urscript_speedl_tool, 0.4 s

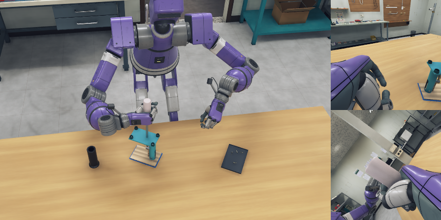R -17 1060 1057, 54 -3 84, 84 -3 -54, 0, tips 35 63 103, 20 36 70, 5 36 69, -9 32 63. L 192 1186 1054, -54 84 -7, 1 8 100, 3, tips 17 -34 106, 18 -60 108, 6 -44 74, -10 -40 66. Base. Camera 1362, 2 72 69, 100 -3 0

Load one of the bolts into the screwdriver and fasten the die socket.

speedl(in_tool([-0.002, 0.005, 0.001, 0.00, 0.00, 0.00]), a=5) # right
rq_move(255) # right
set_thumb([0.000, 0.000, 0.000]) # right
set_index([0.000, 0.000, 0.000]) # right
set_middle([0.004, 0.002, 0.002]) # right
set_ring([0.000, 0.000, 0.000]) # right
speedl(in_tool([0.000, 0.000, 0.000, 0.00, 0.00, 0.00]), a=5) # left
rq_move(249) # left
set_thumb([0.000, 0.000, 0.000]) # left
set_index([0.000, 0.000, 0.000]) # left
set_middle([0.000, 0.000, 0.000]) # left
set_ring([0.000, 0.000, 0.000]) # left
set_base([0.000, 0.000, 0.000])
